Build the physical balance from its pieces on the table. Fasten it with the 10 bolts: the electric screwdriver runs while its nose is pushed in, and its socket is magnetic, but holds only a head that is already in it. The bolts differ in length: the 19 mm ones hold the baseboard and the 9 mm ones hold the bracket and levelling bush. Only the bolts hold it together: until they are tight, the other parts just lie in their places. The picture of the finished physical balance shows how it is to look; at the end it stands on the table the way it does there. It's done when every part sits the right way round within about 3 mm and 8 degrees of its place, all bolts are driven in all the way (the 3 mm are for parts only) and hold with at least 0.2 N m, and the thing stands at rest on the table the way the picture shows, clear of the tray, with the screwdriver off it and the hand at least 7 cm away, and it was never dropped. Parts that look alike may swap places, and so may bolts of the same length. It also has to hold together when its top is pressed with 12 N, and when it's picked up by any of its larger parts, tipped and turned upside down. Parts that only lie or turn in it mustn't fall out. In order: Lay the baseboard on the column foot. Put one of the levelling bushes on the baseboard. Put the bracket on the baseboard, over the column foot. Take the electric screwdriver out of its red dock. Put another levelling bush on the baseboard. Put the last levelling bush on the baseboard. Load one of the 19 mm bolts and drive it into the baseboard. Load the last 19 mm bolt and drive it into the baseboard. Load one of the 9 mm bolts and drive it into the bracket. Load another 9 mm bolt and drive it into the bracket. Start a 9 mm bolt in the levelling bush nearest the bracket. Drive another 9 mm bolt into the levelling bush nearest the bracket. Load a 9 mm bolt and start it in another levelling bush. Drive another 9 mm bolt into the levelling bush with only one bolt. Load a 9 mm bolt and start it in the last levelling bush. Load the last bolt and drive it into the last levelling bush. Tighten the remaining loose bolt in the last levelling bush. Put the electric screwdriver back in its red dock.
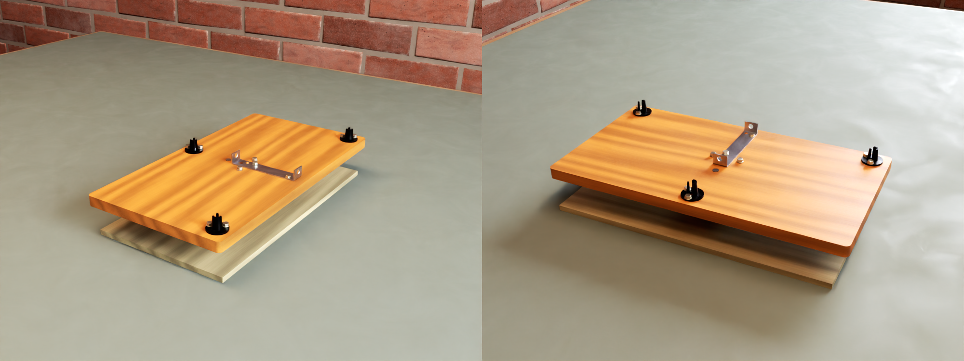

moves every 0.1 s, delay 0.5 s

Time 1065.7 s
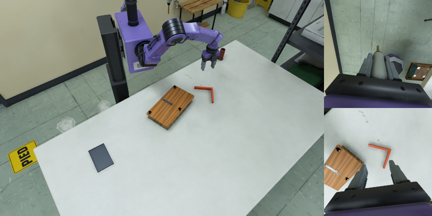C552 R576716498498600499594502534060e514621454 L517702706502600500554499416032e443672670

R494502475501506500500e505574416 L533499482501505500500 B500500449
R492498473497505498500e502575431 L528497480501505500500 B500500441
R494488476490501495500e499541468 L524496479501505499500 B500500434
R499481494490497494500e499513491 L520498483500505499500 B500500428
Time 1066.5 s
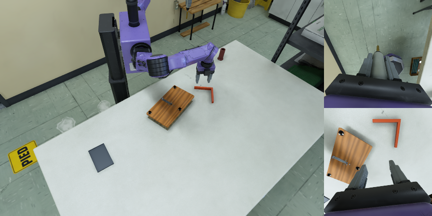C552 R559715459500600497600500504060e491644415 L566701676502600500526499403032e486669664

L502497493 B500500418
R499499501 L500498499 B500500421
R499500501 L498499504500499500500 B500500425
R498504497500502501500 L496499509 B500500430
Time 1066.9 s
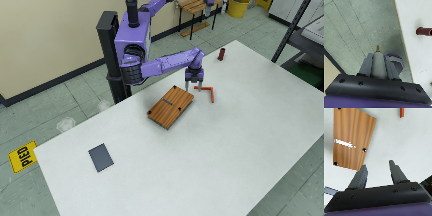C552 R543709442504599490599495490060e471643410 L597702645502600499502499400032e512669653

R495508491500504503500 L494499513500498500500 B500500437
R492512488501505504500 L493498518500497500500 B500500445
R488515489503506505500 L493499523500496500500 B500500454
R497520501512505500500e500501499 L493499527500496500500 B500500463
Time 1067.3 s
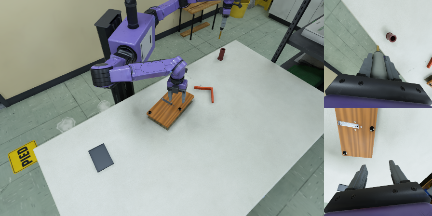C552 R519708423503599490595494469060e440643408 L619701604502600498477499403032e539668633

R510514509511501497500e513475513 L493499530500495500500e489507519 B500500473
R521507512507497497500e530452525 L492499532500495500500 B500500484
R525500510501495499500e540448531 L492500535500494500500
R525498510499495500500e539459528 L493501536500495501500
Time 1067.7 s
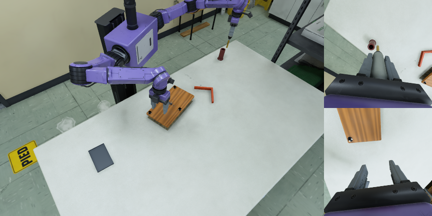C552 R496711409498600491586497448060e416644411 L628701578502600498463499407032e555668617

R520498508499496500500e531472522 L494500529499496501500
R511499505500497499500e521481517 L495498517500497501500
R505500501e519479524 L496497507
hold
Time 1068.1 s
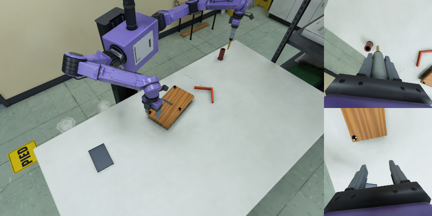C552 R490716408499600502581502442060e410637417 L628701576502600499462500408032e558670614

hold
hold
hold
hold
